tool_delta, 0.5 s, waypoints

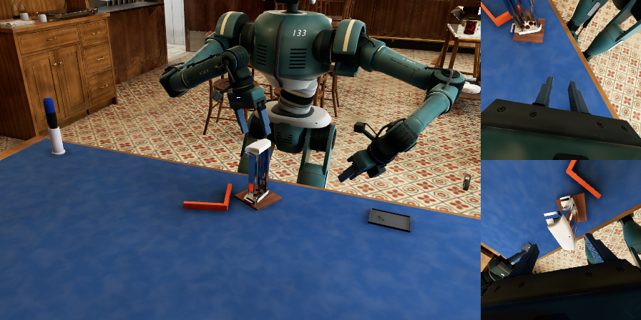R 49 437 1084, 29 95 -10, -62 26 74, 90. L 310 540 997, -41 78 47, 82 10 56, 31. Base. Camera 670, 1 44 90, 100 -1 0

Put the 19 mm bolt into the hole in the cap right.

R494532508537474551510 L426578495485469510500 B500500500
